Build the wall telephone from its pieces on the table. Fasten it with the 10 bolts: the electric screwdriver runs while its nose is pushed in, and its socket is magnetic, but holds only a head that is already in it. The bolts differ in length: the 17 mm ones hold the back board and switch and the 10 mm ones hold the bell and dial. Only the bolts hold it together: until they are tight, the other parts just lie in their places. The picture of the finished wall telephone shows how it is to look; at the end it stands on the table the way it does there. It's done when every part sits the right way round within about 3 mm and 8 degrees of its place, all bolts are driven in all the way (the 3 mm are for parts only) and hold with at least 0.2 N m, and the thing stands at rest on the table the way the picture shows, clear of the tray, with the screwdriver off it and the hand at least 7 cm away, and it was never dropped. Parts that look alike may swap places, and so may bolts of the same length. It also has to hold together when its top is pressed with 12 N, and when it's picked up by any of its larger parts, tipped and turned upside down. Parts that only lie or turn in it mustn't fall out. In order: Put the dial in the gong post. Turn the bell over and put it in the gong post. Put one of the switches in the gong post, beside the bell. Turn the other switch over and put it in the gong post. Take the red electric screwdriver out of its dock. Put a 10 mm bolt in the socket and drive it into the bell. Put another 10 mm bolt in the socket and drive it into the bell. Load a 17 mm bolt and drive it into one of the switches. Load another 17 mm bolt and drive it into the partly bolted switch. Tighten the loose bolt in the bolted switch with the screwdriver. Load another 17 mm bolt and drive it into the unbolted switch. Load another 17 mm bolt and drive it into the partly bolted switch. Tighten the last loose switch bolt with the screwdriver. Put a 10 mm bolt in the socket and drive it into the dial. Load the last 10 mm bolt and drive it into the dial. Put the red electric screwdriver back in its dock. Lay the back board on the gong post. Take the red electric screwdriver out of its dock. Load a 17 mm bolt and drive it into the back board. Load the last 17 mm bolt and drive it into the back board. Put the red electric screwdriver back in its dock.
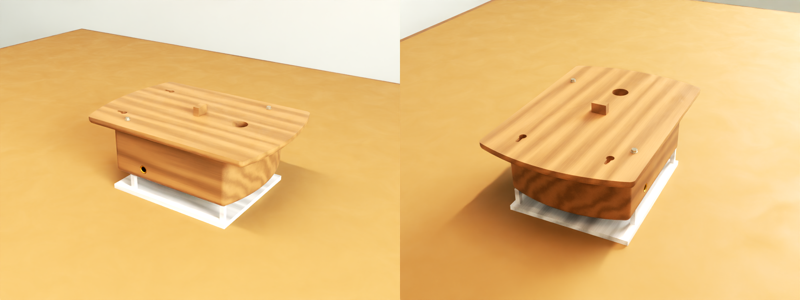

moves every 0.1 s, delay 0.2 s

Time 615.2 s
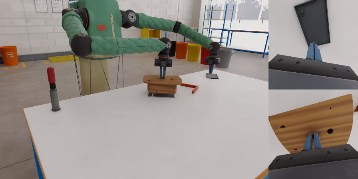C522 R545601554500600499600500490008e430541500 L662618650501600502573501432002e600527756

R499501500
hold
hold
hold
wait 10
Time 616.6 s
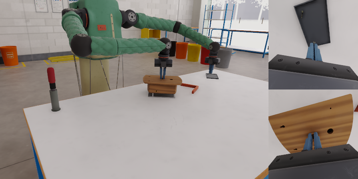C522 R545601553500600499599500490008e430541500 L662618650501600502573501432002e600527756

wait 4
R499499501
R499497501
R499495500
R498494500
R498494501
hold
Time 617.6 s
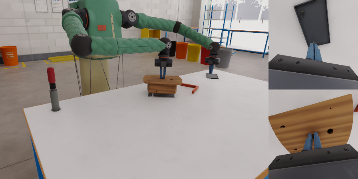C522 R546601553500600499600500490008e430541500 L662618650501600502573501432002e600527756

hold
hold
hold
hold
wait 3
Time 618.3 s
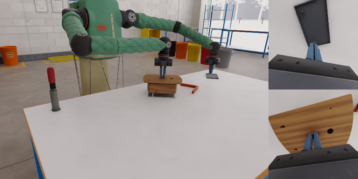C522 R545600554500600499600500490008e430540500 L662618650501600502573501432002e600527756

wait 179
R499499500500501500500
R499500500
R499501500
R499502500500501499500
hold
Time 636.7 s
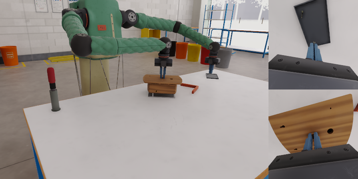C522 R545600553500600499599500489008e430541500 L662618650501600502573501432002e600527756

R498500500
R498500500
hold
hold
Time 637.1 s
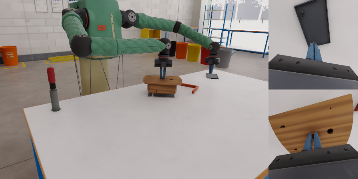C522 R546601553501600499599499488008e429542500 L662618650501600502573501432002e600527756

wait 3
R498500500500500500514
R498500500500500500513
hold
hold
